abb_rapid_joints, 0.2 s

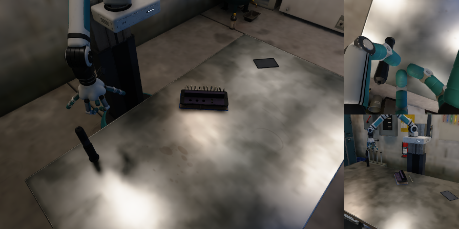R joints 47 43 89 0 48 -21, 467 -439 280, 0 0 -100, 90 -43 0, 16, tips 0 -16 132, 112 -36 129, 9 13 133, -9 13 132, -113 -36 129. Torso joints 832. Base. Camera 1125 -669 973, -46 46 -76, 71 70 -1
MoveAbsJ [47.1,42.6,89.0,-0.2,48.3,-21.3], vmax, fine, tool0;
g_MoveTo 15.9;
Set_thumb [0.0,-16.0,132.3];
Set_index [112.4,-36.4,129.3];
Set_middle [9.4,13.1,132.6];
Set_ring [-9.4,12.6,132.2];
Set_little [-113.0,-36.3,128.8];
Set_torso [832.3];
Set_base [0.0,0.0,0.0];

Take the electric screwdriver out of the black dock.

MoveAbsJ [47.0,42.5,89.1,-0.3,48.2,-21.3], vmax, fine, tool0;
g_MoveTo 16.1;
Set_thumb [0.0,-16.5,132.3];
Set_index [112.7,-36.4,129.1];
Set_middle [9.8,13.0,132.3];
Set_ring [-9.5,12.9,132.4];
Set_little [-113.3,-36.3,128.6];
Set_base [0.1,-16.0,0.0];
